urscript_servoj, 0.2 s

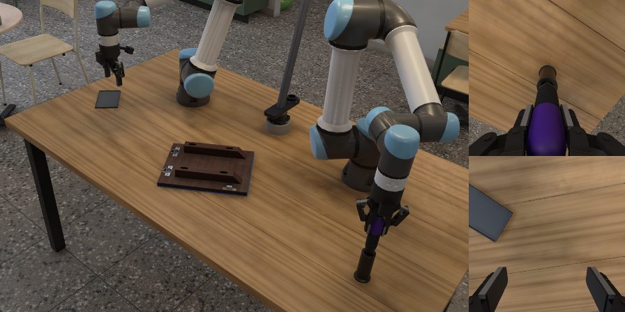R joints -38 -19 129 110 90 -28, 401 -520 951, 0 0 -100, 17 99 0, 85. L joints -46 -2 115 112 89 -16, 468 640 958, 1 -1 -100, -50 87 -1, 31. Camera 1465 943 1866, -63 -50 -59, -64 77 4
servoj([-0.6656, -0.3301, 2.2489, 1.9143, 1.5746, -0.4927]) # right
rq_move(0) # right
servoj([-0.7960, -0.0424, 2.0030, 1.9600, 1.5543, -0.2719]) # left
rq_move(162) # left

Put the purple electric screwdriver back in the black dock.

servoj([-0.7960, -0.0417, 2.0152, 1.9795, 1.5543, -0.2719]) # left
rq_move(192) # left
